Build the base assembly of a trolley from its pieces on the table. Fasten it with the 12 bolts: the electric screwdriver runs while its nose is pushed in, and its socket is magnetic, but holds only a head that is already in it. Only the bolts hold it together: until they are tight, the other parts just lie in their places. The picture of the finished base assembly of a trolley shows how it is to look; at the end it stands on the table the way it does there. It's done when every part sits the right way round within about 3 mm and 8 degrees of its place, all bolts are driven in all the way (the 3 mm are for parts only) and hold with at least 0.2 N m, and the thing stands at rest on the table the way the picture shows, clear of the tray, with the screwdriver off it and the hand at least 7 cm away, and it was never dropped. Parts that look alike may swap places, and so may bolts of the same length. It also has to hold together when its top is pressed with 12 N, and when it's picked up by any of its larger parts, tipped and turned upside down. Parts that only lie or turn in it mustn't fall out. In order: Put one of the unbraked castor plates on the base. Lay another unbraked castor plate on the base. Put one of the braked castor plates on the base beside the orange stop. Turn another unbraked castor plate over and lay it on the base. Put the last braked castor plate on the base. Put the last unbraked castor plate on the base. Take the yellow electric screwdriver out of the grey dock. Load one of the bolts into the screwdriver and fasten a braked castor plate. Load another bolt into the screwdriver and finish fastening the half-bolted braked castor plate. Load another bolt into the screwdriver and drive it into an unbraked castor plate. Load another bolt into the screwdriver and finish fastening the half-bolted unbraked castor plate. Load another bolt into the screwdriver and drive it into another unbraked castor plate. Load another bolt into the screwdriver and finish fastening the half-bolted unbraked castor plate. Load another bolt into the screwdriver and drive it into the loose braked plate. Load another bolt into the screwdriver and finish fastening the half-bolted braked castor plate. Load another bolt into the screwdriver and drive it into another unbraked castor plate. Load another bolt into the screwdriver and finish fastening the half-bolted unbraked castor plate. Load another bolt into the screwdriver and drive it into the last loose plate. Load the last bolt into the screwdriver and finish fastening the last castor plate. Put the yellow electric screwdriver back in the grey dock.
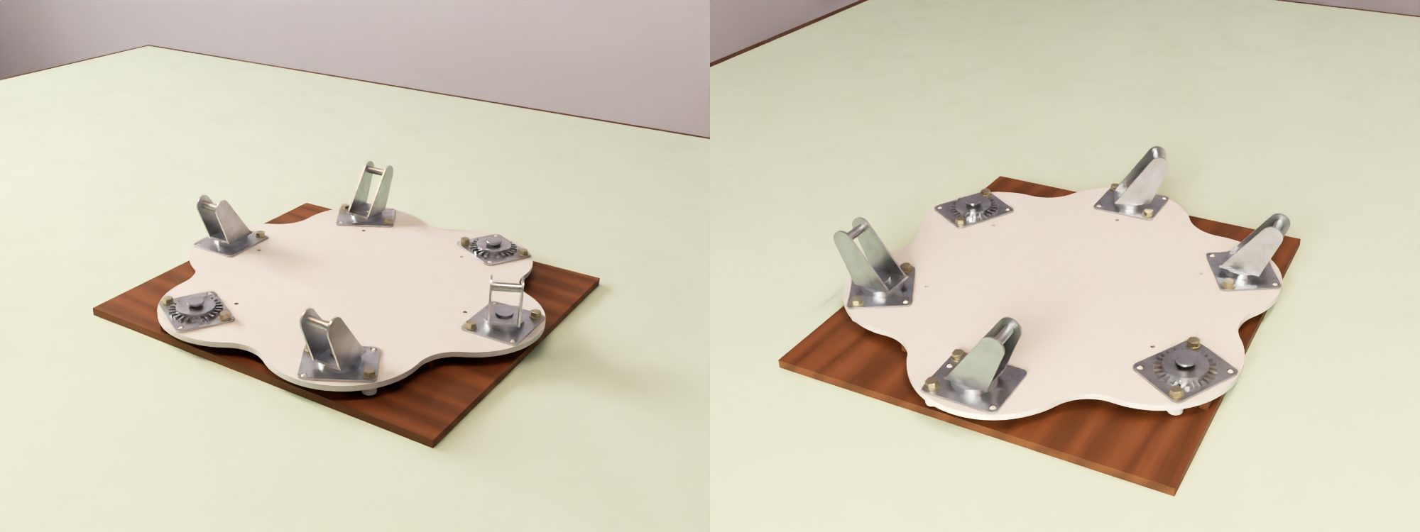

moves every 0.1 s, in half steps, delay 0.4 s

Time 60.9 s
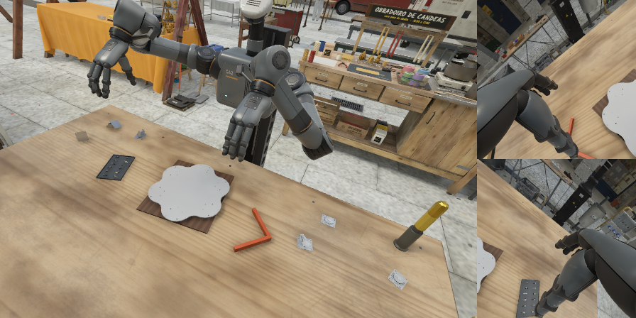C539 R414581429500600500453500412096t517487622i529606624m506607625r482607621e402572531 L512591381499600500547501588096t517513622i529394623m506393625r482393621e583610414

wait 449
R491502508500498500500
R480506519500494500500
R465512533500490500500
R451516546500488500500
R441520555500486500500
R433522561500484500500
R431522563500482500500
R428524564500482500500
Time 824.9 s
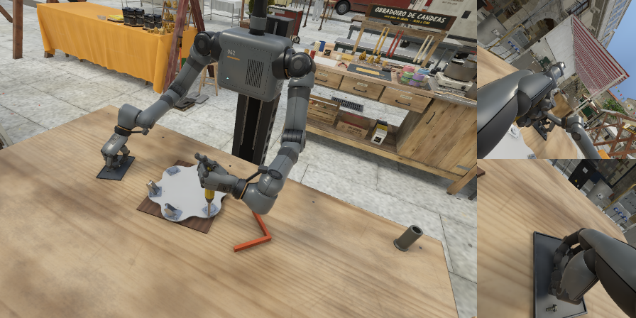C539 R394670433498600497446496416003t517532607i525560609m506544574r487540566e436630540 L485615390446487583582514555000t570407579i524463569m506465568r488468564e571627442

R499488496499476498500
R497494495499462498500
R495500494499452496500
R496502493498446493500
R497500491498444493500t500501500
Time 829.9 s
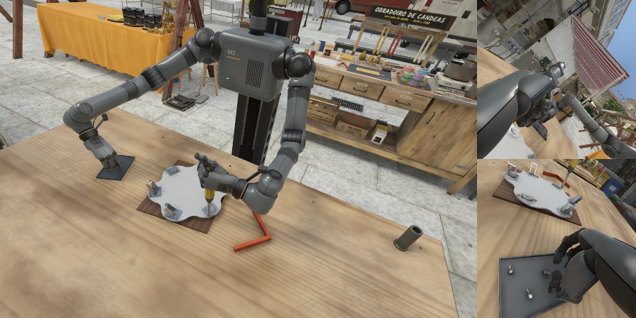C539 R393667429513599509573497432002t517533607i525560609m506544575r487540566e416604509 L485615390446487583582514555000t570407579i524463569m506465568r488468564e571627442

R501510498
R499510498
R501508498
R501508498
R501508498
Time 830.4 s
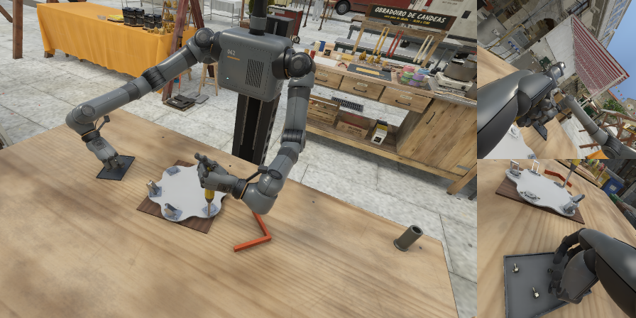C539 R393669431513599509573497432002t517533607i525560609m506544575r487540566e417605510 L485615390446487583582514555000t570407579i524463569m506465568r488468564e571627442

R499506498
R499506498
R499506498
R501506498
R501506498
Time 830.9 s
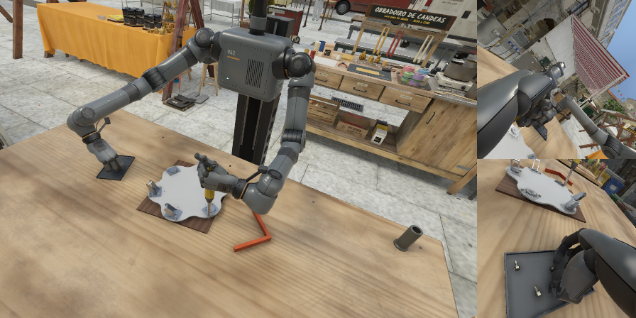C539 R393671431513599509573497432002t517533607i525560609m506544575r487540566e417606509 L485615390446487583582514555000t570407579i524463569m506465568r488468564e571627442

R500506500t500499500
R501500498
hold
R499502498
hold
hold
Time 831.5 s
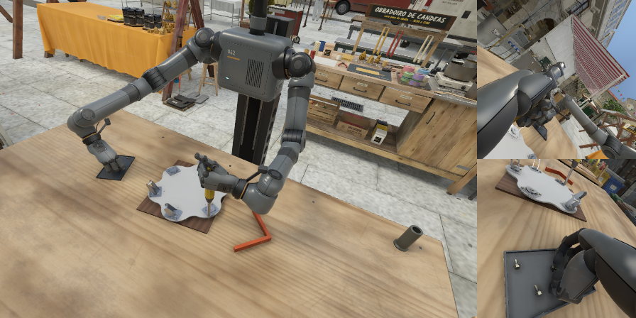C539 R393672431513599509573497432002t517533607i525560609m506544575r487540566e418606508 L485615390446487583582514555000t570407579i524463569m506465568r488468564e571627442

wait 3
Rt501503499i500498499m500500498r500500499
Ri500497499m500500497r500500497
Rm500500497
R500502500t500502500m500500497r500500497
Rt500502500i500499500m500500497r500500497
Ri500499500m500500497r500500497
R499502498t500502500i500498500m500500497r500500497
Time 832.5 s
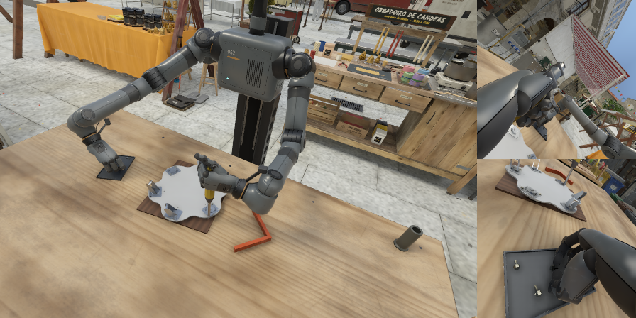C539 R393672430513599509573497432000t518534607i525559608m506544573r487540565e418606508 L485615390446487583582514555000t570407579i524463569m506465568r488468564e571627442

R499504498m500500497r500501498
R501504498i500498500
Rt500502500r500501499
R501504498
Ri500499500
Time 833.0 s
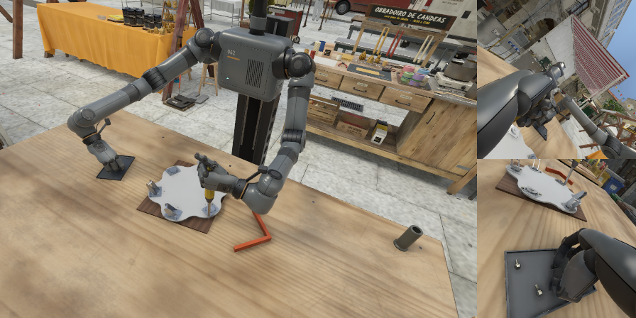C539 R393672431513599509573497432000t518537607i525556608m506544568r487540560e418606508 L485615390446487583582514555000t570407579i524463569m506465568r488468564e571627442

Rt500501500
Ri500498500
Rt500501500
Ri500498499
Rt500502500
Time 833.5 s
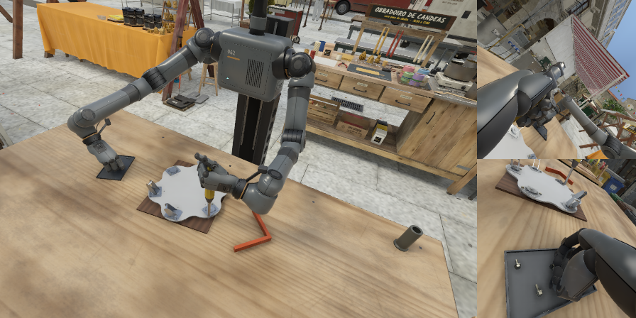C539 R393672431513599509573497432000t518539606i525555608m506544566r487541559e418606508 L485615390446487583582514555000t570407579i524463569m506465568r488468564e571627442

hold
Re517518493
R501500498t500504499i499496498
R501494498t501505498i500494497m500501498r500501499
R499488498t501502499i500497498
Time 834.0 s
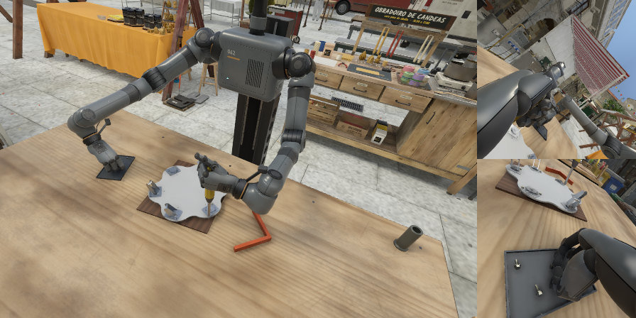C539 R393672431513599509573497432000t518539606i525554608m506544566r487541559e418606508 L485615390446487583582514555000t570407579i524463569m506465568r488468564e571627442

R499486498t501501500m500500501r500500501
R498492499i500498499
Rm500499503r500499502
hold
Rt501502499i500497498r500500501
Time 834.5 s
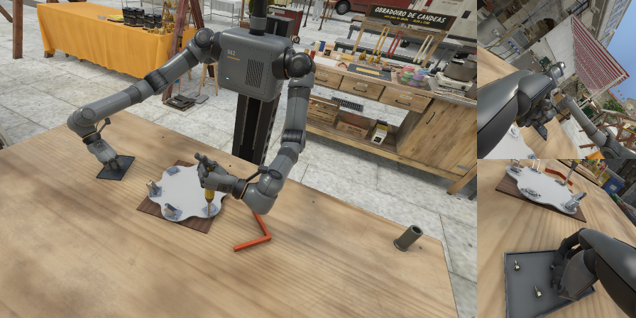C539 R393671431513599509573497432000t517541606i525553608m506545565r487542558e419608508 L485615390446487583582514555000t570407579i524463569m506465568r488468564e571627442

Rr500500501
hold
Rm500500501
hold
hold
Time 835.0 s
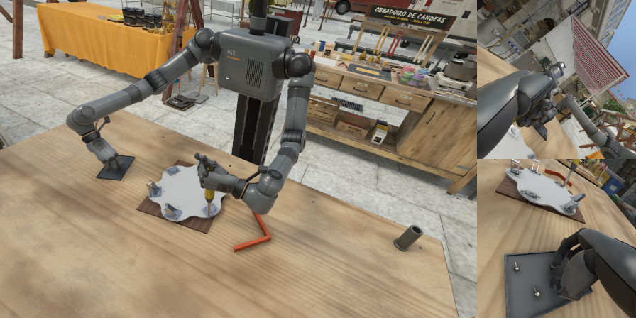C539 R393670431513599509573497432000t518540607i525553608m506544568r487541560e419608508 L485615390446487583582514555000t570407579i524463569m506465568r488468564e571627442

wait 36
Rt501502500
hold
hold
hold
hold
hold
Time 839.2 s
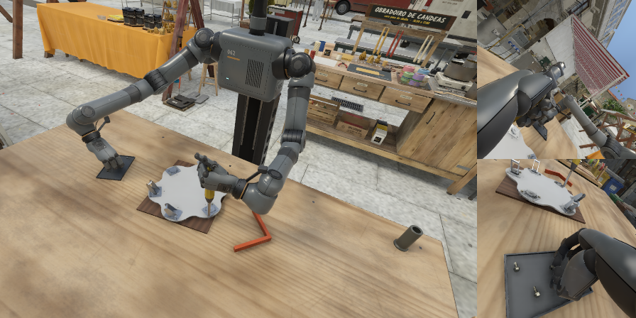C539 R393670431513599509573497432000t518540606i525553608m506544569r487541561e419608508 L485615390446487583582514555000t570407579i524463569m506465568r488468564e571627442

R501498498
R501484498 L501504498
R503466497502504499500 L501494498
R514456496511518497500 L501480498
R526456497519532493500 L502466499
R534464498524542491500 L502438501
R536474498525548487500 L501424504
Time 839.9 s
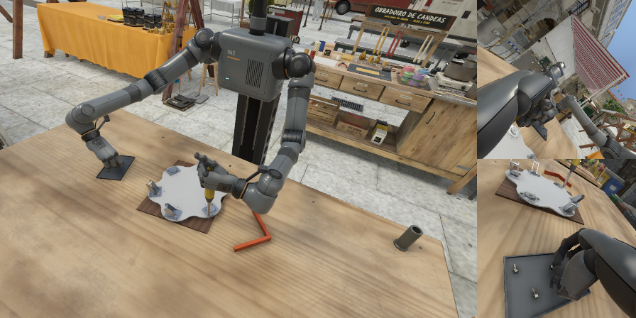C539 R393667431513599509573497432000t518540607i525553608m506544569r487541561e419608509 L485615390446487583582513555000t570407579i524463569m506465567r488468564e571627442

R535484500524548482500 L486422527500502500500
R535490500523548480500 L469432553500506500500
R535492500521548479500 L459450573500510500500
R535494502520548477500 L456464583500512500500
R537494503518548474500 L455472587500512500500
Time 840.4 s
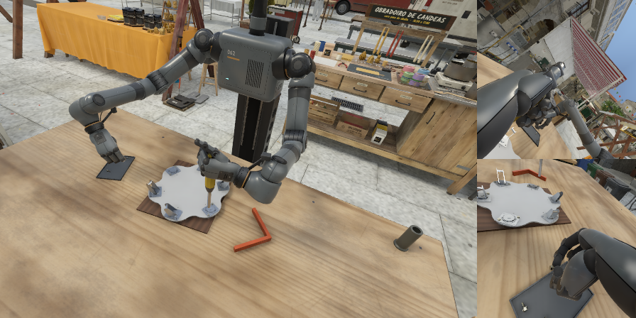C539 R402657430527594522545508411000t518540607i525553608m506544569r487541561e419611516 L485601390446486583582513555000t569406579i524463569m506465567r488468564e572627441

R539492503517546472500 L455472587498512499500
R545492503516544467500 L455474587498510499500
R549492503514542462500 L453474586498510499500
R551492503510538459500 L453476586498512499500
R555492504507534456500 L453476584498512499500e499494491
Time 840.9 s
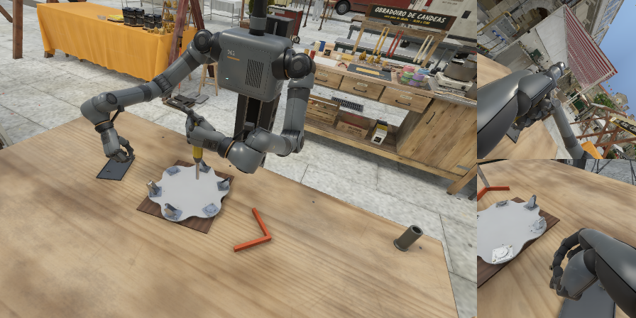C539 R413655430556580520504521402000t518540607i525553608m506544569r487541561e422617523 L474589411455485588588513547000t569406579i524463569m506465567r488468564e571629446

R559492505506530454500 L461480574500510500500i500499495e505490485
R563492505504528451500i500496498 L469484560500508500500
R568494504501526448500 L478488544498504499500
R570494505497522449500 L485490529498502499500
R568492502494520452500 L492494514498502499500
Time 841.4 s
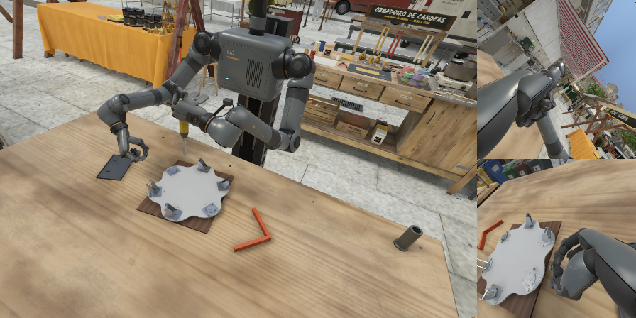C539 R428652430586551501480535409000t518540607i525553608m506544569r487541561e431626531 L461582435465485593592513537000t569406579i524463569m506465567r488468564e567631448

R565488501494518456500t501503499 L499498504
R557486499495514467500
R547484498496510478500
R541482496496504486500
R537480495498502493500
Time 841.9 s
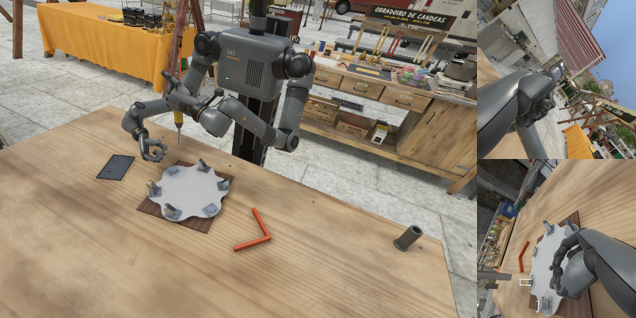C539 R448647430598503478480545413000t518540607i524553609m506544569r487541561e452637541 L456580444469485594594513533000t569406579i524463569m506465567r488468563e565630447

R531482493499502496500
R525484493
R515490498
hold
hold
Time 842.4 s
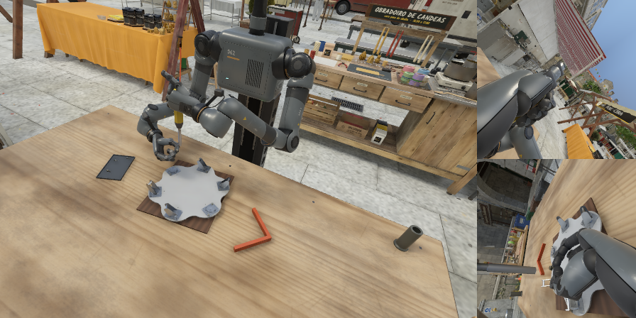C539 R459642429596490473480545413000t518540607i524553609m506544569r487541561e460639544 L456580444469485594594513533000t569406579i524463569m506465567r488468563e565630447

R500500500
hold
hold
hold
hold
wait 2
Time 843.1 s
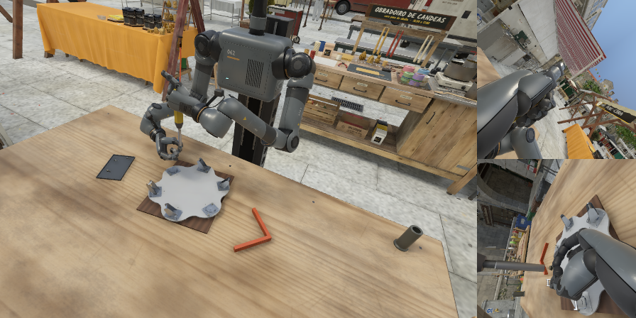C539 R461641428596490473481545413000t518540607i524553609m506544569r487541561e461639544 L456580444469485594594513533000t569406579i524463569m506465567r488468563e565630447

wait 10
R500498500499494502500
R501494498501486502500
R501492498501482502500
R501492498499482502500
R502492501499484502500
R502494501499486502500
hold
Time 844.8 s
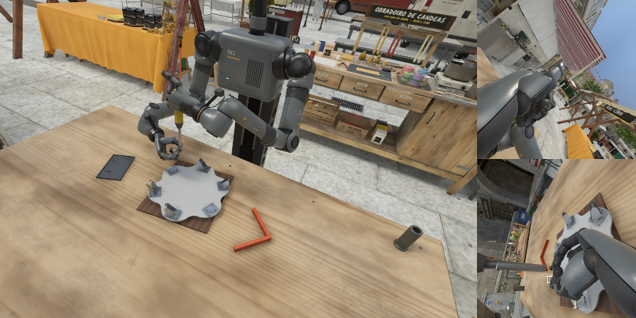C539 R461640428598491480486545412000t518540607i524553609m506544569r487541561e459638542 L456580444469485594594513533000t569406579i524463569m506465567r488468563e565630447

hold
R500500500
hold
hold
hold
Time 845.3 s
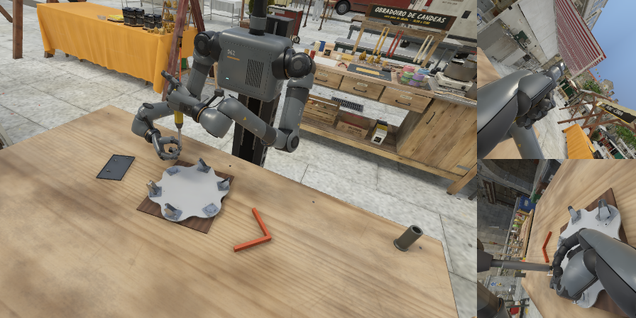C539 R462639428599492491496545411000t518540607i524553609m506544569r487541561e453637538 L456580444469485594594513533000t569406579i524463569m506465567r488468563e565630447

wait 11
R499498502
R501496502
R501494502501500498500
Rt502503499
R499496502
R499496502
R498496501
hold
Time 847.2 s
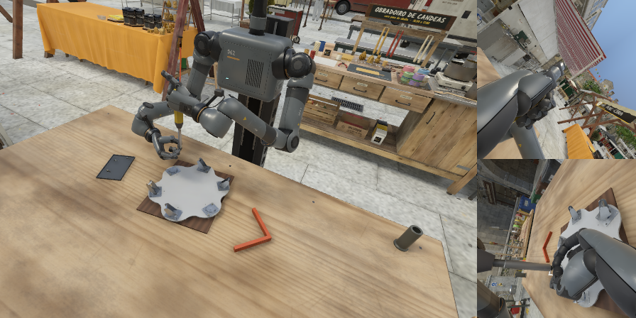C539 R462638429599491491496545411000t518540607i524553609m506544569r487541561e453637538 L456580444469485594594513533000t569406579i524463569m506465567r488468563e565630447

R498498501
R496498501
R496498501
R498500501
hold
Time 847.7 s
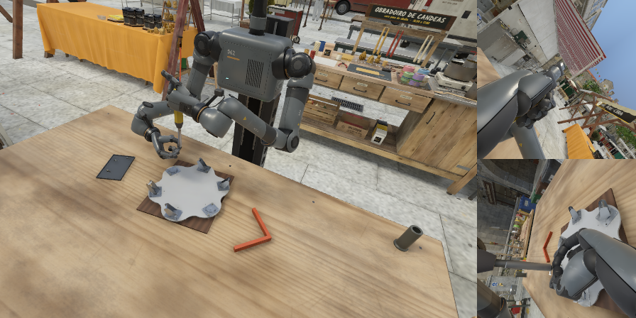C539 R461637429599491491496545411000t518540607i524553609m506544569r487541561e453637538 L456580444469485594594513533000t569406579i524463569m506465567r488468564e565630447

R502500501
R504500499
R507498498
R507498498
R505498497
hold
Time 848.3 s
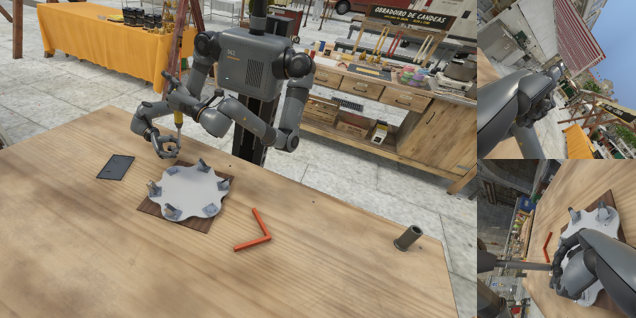C539 R461637429599491491496545411000t518540607i524553609m506544569r487541561e453637538 L456580444469485594594513533000t569406579i524463569m506465567r488468563e565630447

R499498502
hold
R497498503
R498498501500496500500
R500498500500488500500
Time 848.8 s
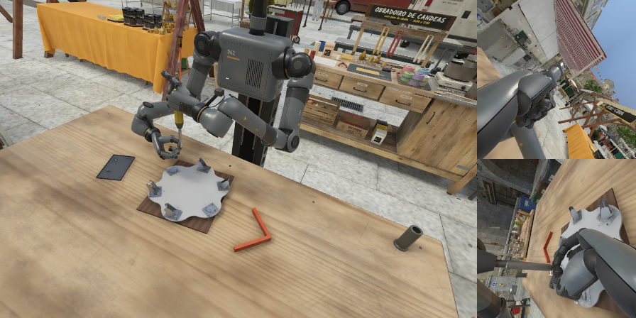C539 R462637428599491491496545411000t518540607i524553609m506544569r487541561e453637538 L456580444469486594594512533000t569406579i524463569m506465567r488468563e565630447

R501500498500484500500
R501498498499484502500
R500498500499494502500
R501498502500508500500
R501498502500514500500
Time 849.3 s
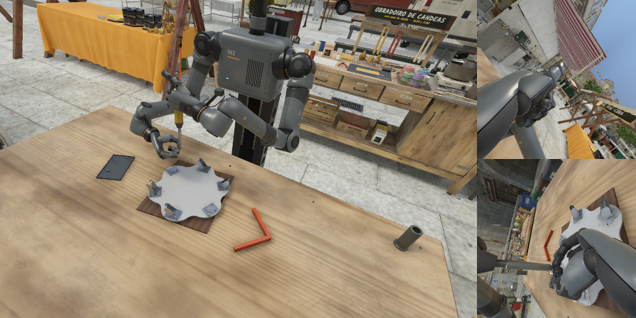C539 R461637429600491497501545411000t518540607i524553609m506544569r487541561e450636535 L456580444469486594594513533000t569406579i524463569m506465567r488468563e565630447

R501500502500516500500
R501502502500516500500
R501500502500516500500
R501500502500516500500
R499500502500516500500t501503499
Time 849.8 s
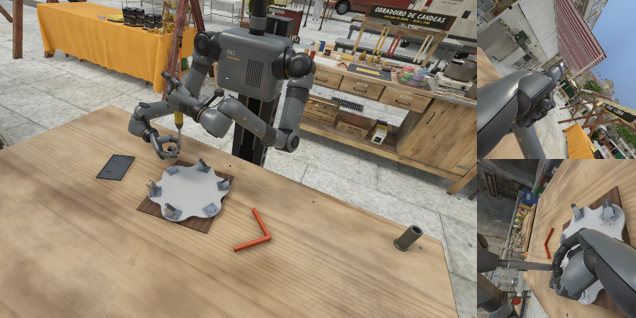C539 R461637429600492496500545411000t518540607i524553609m506544569r487541561e451637536 L456580444469485594594513533000t569406579i524463569m506465567r488468563e565630447

R500500500500510500500
R502500501500504500500
hold
hold
hold
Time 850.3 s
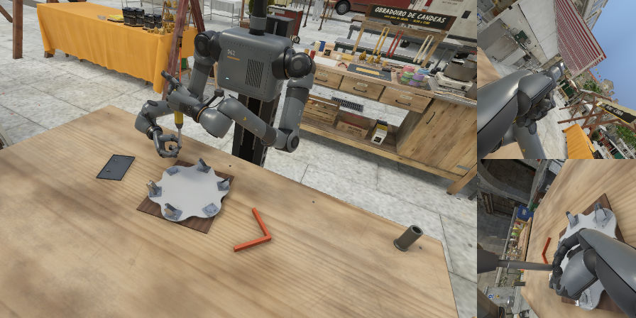C539 R461637429598492481487545412000t518540607i524553609m506544569r487541561e457638542 L456580444469485594594513533000t569406579i524464569m506465567r488468563e565630447

R500502500
R500506500
R499508502
R499510502t500503498
R500510500
R502508501t500504498m500500499
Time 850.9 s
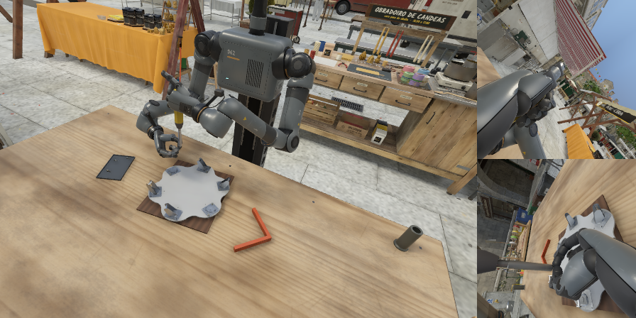C539 R461637429597492479485545412000t519540607i524553609m506544569r487541561e457638543 L456580444469485594594513533000t569406579i524464569m506465567r488468563e565630447

R502506501t500504499i500497499r500500499
Rt500504498i500497498m500501498r500500498
R500496500t500505498i499496498m500501498r500501498
Rt501505497i500495497m500500498r500501498
Rt501506497i500494497m500500498r500501498
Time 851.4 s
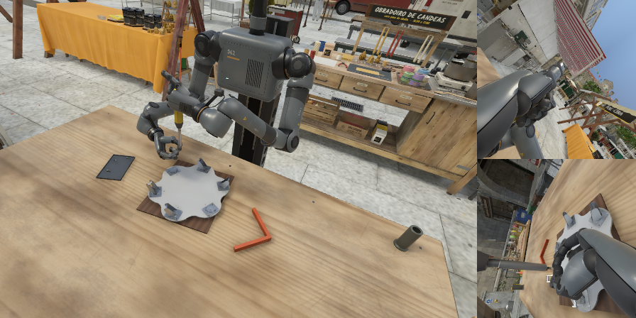C539 R461640429597492479485545412000t518542606i524551608m506544568r487541561e458638543 L456580444469485594594513533000t569406579i524464568m506465567r488468563e565630447

Rm500500498
Rm500501498
Rr500500499
hold
hold
hold
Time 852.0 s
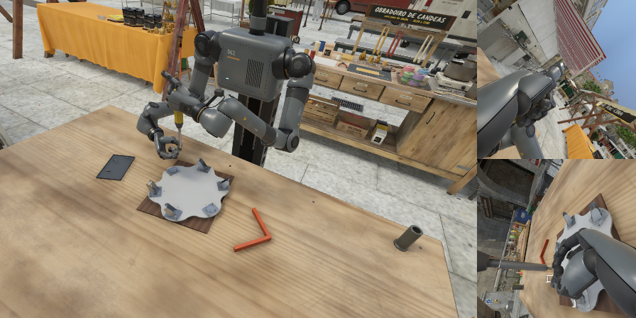C539 R461640429597492479485545412000t517543606i524551608m506545564r486543557e458638543 L456580444469485594594513533000t569406579i524464568m506465567r488468563e565630447

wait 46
Rt501502498i500498498m500499502r500499502
Rt500496500i500504500m500500506r500498506
Rt500491501i501508501m500498508r500499506
Rt500491502i501508502m500499508r500499506
Rt500494501m500500505r500499505
Ri500502500
Rm500500501r500500502
hold
hold
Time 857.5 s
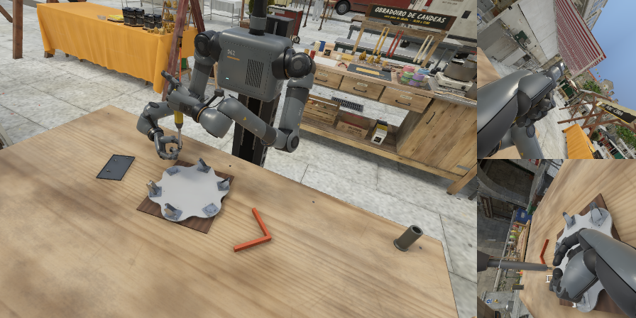C539 R461640429597492479485545412000t517535607i525558609m506543572r487541563e458638543 L456580444469485594594513533000t569406579i524464568m506465567r488468563e565630447

R498502501 L500496500
R484512504 L500486494498498499500
R467522507499500502500i500501500 L501480482498496499500
R447526511502494513500 L502490461498490499500
R433526513504486526500 L500502439498484499500
R431520514505482539500 L501512421500480500500
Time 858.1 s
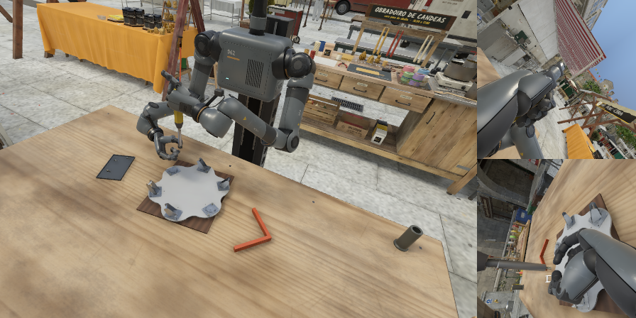C539 R460640429597492479485545412002t517533608i525559609m506544575r487540567e458638543 L456580443469485594594513533000t569406579i524464568m506465567r488468563e565630447

R433510513504478547500 L501516408500478500500
R440506513503474551500 L502518404498476499500
R442504512501474552500 L503518403498474499500
R444506512497472551500 L502518404498474499500
R446506513495470551500 L502518404498474499500
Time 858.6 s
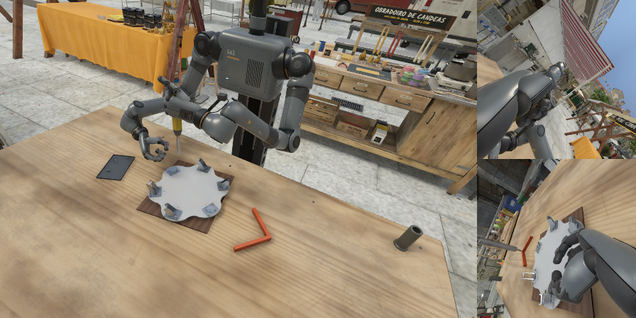C539 R442648433598520492484544411002t517533608i525560609m506544575r487540567e442633539 L456580425455485588587512547000t569406579i524464568m506465567r488468563e565628444

R450506512492466548500 L502522404498474499500
R455506511489464545500 L503528409498476499500
R459506511488462540500 L503534421498480499500
R461506511485458537500 L500538437499482498500
R464506510482454532500 L500552458501488498500
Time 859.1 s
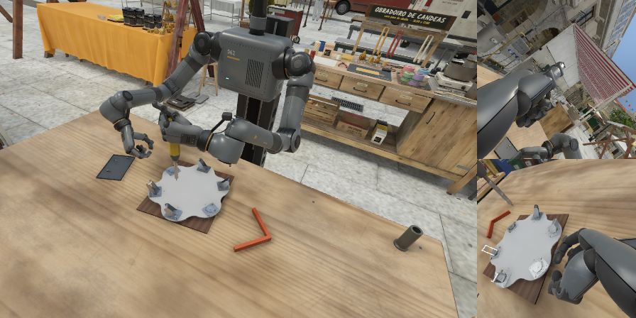C539 R428651437579560514489535407002t517533608i525560609m506544575r487540567e430625535 L456585399437485576575513565000t569406579i524464568m506465567r488468563e564625441

R468504509483452528500 L500560479500494500500
R470504508482452524500 L500558492
R472504508479450521500 L500550500e506502502
R472506510478450518500 L499540502
R471506512478450518500 L502526501499498498500e510498495
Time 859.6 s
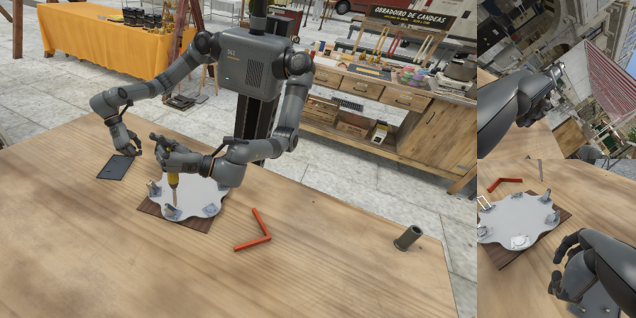C539 R416653440544585528518522404002t517533608i525560609m506544575r487540567e422618532 L456598381426485566564513575000t569406579i524464568m506465567r488468563e561623439

R471506512474450515500
R471508512474450511500 L501502502499500498500
R471512514474450509500 L499498502
R471516514475450507500
R474522511476456503500 L500498500
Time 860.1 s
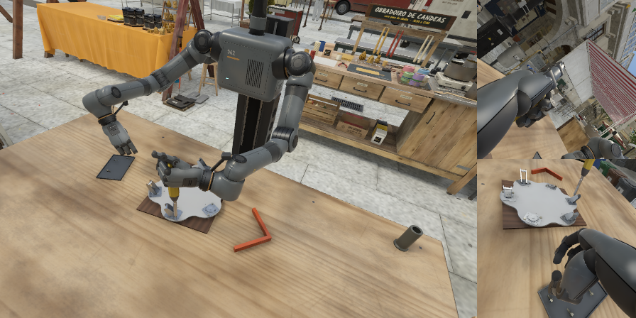C539 R405656442512597520562509422002t517533608i525560609m506544575r487540567e418613530 L456609381425486564563513576000t569406579i524464568m506465567r488468563e562624439

R479528508480466502500
R488530505489480501500
R495528503496490501500
R498518501
hold
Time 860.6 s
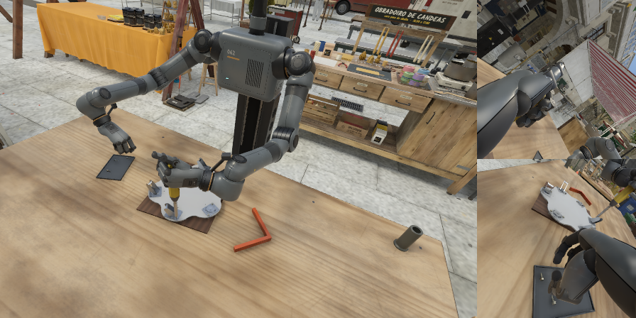C539 R398660445503600502587498451002t517533608i525560609m506544575r487540567e416612529 L456609381425486565563512576000t569406579i524464568m506465567r488468563e561624439

R502498501
hold
hold
hold
hold
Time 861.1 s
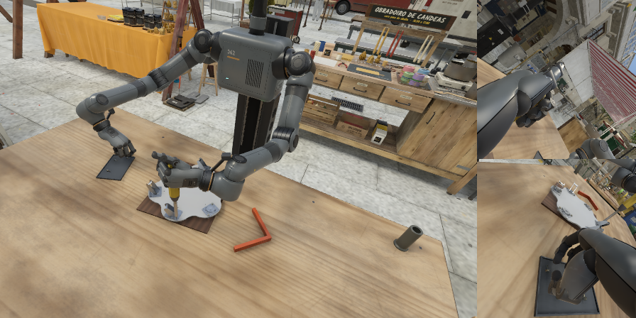C539 R397666445502600499591497458002t517533608i525560609m506544575r487540567e417612527 L456609381425486565563512576000t569406579i524464568m506465567r488468563e561624439

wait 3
L499500502
L499504502
L499506502
L502504501
L502502501
hold
L499502502
hold
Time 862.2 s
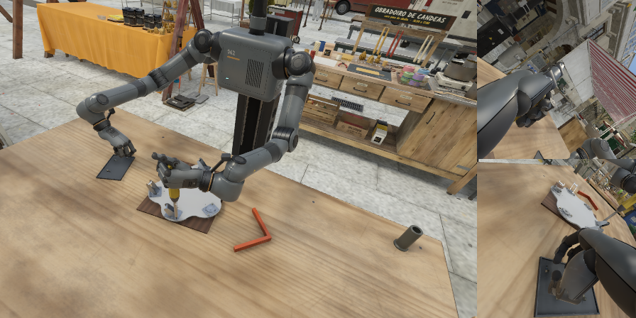C539 R397665445502600499591497458002t517533608i525560609m506544575r487540567e417612528 L455610381425486565563512576000t569406579i524464568m506465567r488468563e561624439

hold
L502500501
L502502501
hold
hold
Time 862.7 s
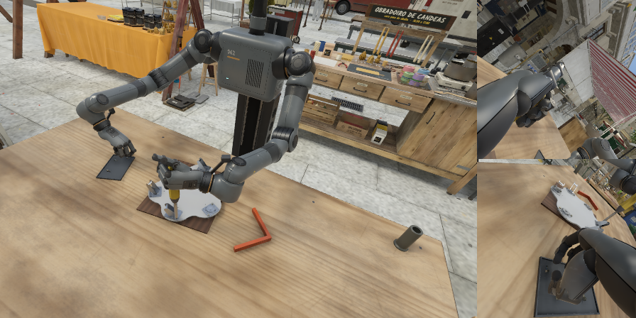C539 R397665445502600499591497458002t517533608i525560609m506544575r487540567e417612528 L455611381425486565563512576000t569406579i524464568m506465567r488468563e561624440

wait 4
L499502502
L499506502
L500508500
L502508501
L502510501
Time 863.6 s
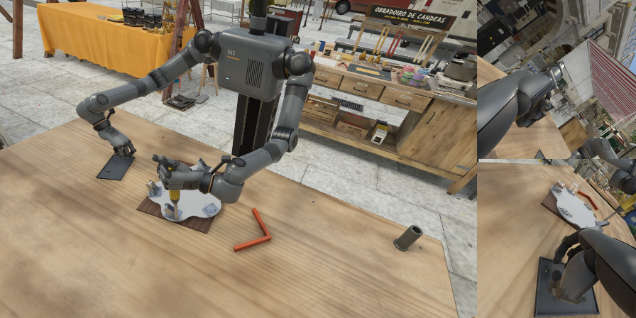C539 R397665445502600499591497458002t517533608i525560609m506544575r487540567e417612528 L456612381425486565563512576000t569406579i524464568m506465567r488468563e561624440

L500512500
hold
L501510498
hold
hold
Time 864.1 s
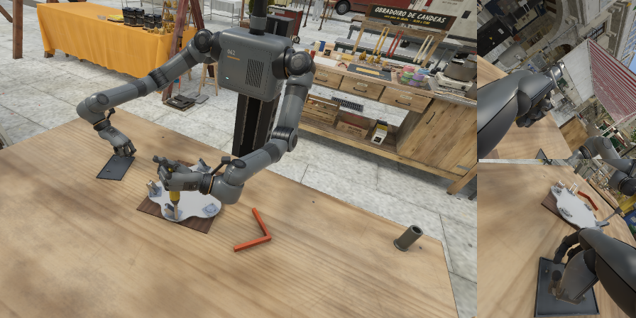C539 R397665445502600499591497458002t517533608i525560609m506544575r487540567e417612528 L456613381425486565564513576000t569406579i524464568m506465567r488468563e561624440

hold
hold
Le484506512
L501510498
L501512498
